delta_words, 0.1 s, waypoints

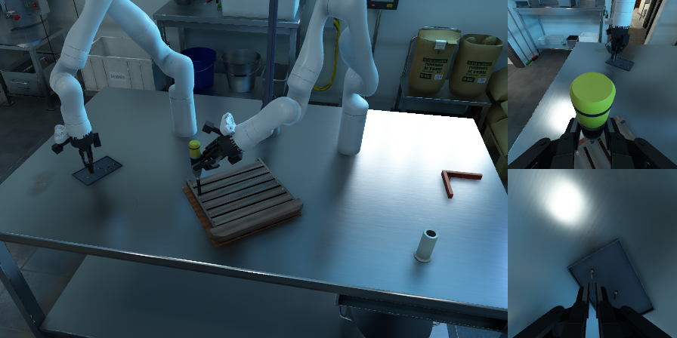R -570 864 1132, 0 100 0, -36 0 93, 8. L -163 733 981, -81 58 5, 6 1 100, 31. Camera 914, 0 61 79, 100 0 0

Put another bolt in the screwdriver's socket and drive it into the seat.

R left 4 down 9 near 2 tipaway 0 open 1 L right 1 up 3 near 1 tipaway 0 close 31
